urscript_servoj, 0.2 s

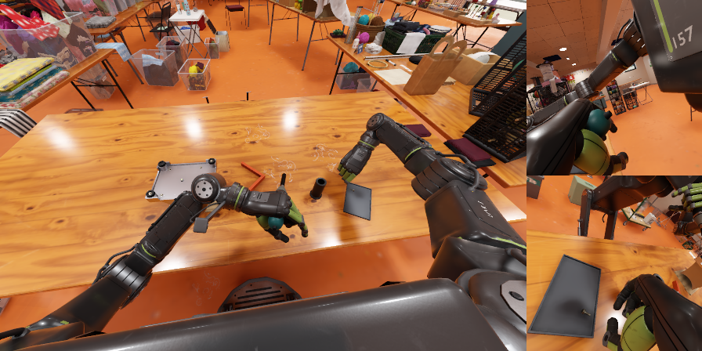R joints 63 44 -64 41 99 -106 -134, 466 -405 49, 0 0 -100, -64 77 0, 5, tips 18 33 106, 18 61 108, 6 43 74, -10 40 66, -21 39 60. L joints 28 17 -46 117 97 -67 -30, 228 -100 208, -47 -52 -71, 6 78 -62, 20, tips 15 -23 124, 15 -71 125, 6 -44 74, -9 -37 71, -21 -33 68. Torso joints 408. Base. Head -8 52. Camera 98 -12 610, 61 -8 -79, -14 -99 0
servoj([1.0988, 0.7677, -1.1208, 0.7154, 1.7240, -1.8527, -2.3424]) # right
rq_move(242) # right
set_thumb([0.018, 0.033, 0.106]) # right
set_index([0.018, 0.061, 0.108]) # right
set_middle([0.006, 0.043, 0.074]) # right
set_ring([-0.010, 0.040, 0.066]) # right
set_little([-0.021, 0.039, 0.060]) # right
servoj([0.4934, 0.3027, -0.8046, 2.0487, 1.7016, -1.1699, -0.5166]) # left
rq_move(202) # left
set_thumb([0.015, -0.023, 0.124]) # left
set_index([0.015, -0.071, 0.125]) # left
set_middle([0.006, -0.044, 0.074]) # left
set_ring([-0.009, -0.037, 0.071]) # left
set_little([-0.021, -0.033, 0.068]) # left
set_torso([0.408])
set_base([0.000, 0.000, 0.0000])
set_head([-0.1358, 0.9037])

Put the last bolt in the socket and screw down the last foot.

servoj([1.0886, 0.7681, -1.1221, 0.7086, 1.7199, -1.8491, -2.3625]) # right
set_middle([0.006, 0.044, 0.074]) # right
set_ring([-0.010, 0.041, 0.065]) # right
set_little([-0.021, 0.039, 0.059]) # right
servoj([0.4977, 0.3033, -0.8054, 2.0524, 1.6973, -1.1705, -0.5142]) # left
rq_move(203) # left
set_middle([0.006, -0.044, 0.072]) # left
set_ring([-0.010, -0.042, 0.059]) # left
set_little([-0.021, -0.039, 0.053]) # left
set_base([0.000, 0.000, 0.0002])
